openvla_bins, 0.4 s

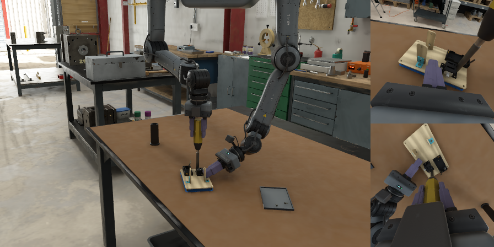R 49 38 1317, 0 96 30, -97 -7 23, 32. L 82 188 1312, -84 49 -22, -39 -27 88, 0. Base. Camera 594, 1 -96 -29

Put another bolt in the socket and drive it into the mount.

128 132 129 128 128 128 0 128 128 128 128 128 128 0 128 128 128
